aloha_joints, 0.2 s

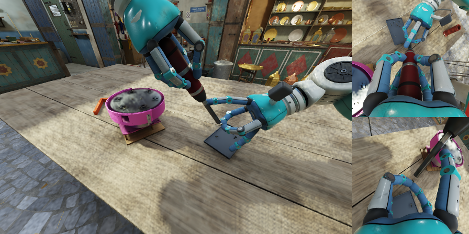R joints 25 30 -28 100 88 -73 42, 396 -75 119, -10 84 -54, 98 1 -17, 0, tips 0 -4 111, 75 0 122, 0 6 111, -75 0 122. L joints 91 51 -88 119 -88 38 -15, 384 18 243, 6 -59 -81, -20 -80 57, 23, tips 0 18 122, 20 0 122, 0 -18 122, -16 0 123. Torso joints 468. Base. Head 7 37. Camera 163 11 316, 80 10 -60, 13 -99 0
[1.595, 0.893, -1.544, 2.078, -1.534, 0.660, -0.256, 0.18, 0.000, 0.018, 0.122, 0.020, 0.000, 0.122, 0.000, -0.018, 0.122, -0.016, 0.000, 0.123, 0.437, 0.527, -0.495, 1.742, 1.540, -1.272, 0.728, 0.00, 0.000, -0.004, 0.111, 0.075, 0.000, 0.122, 0.000, 0.006, 0.111, -0.075, 0.000, 0.122, 0.468, 0.000, 0.000, 0.000, 0.126, 0.640]

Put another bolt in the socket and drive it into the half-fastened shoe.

[1.601, 0.894, -1.539, 2.077, -1.527, 0.664, -0.257, 0.06, 0.002, -0.004, 0.109, -0.016, -0.003, 0.096, 0.009, 0.016, 0.098, 0.012, -0.004, 0.105, 0.440, 0.529, -0.494, 1.748, 1.539, -1.274, 0.734, 0.00, 0.000, 0.002, 0.105, 0.076, 0.000, 0.122, 0.000, -0.005, 0.102, -0.075, 0.000, 0.122, 0.467, 0.000, 0.000, 0.000, 0.124, 0.640]
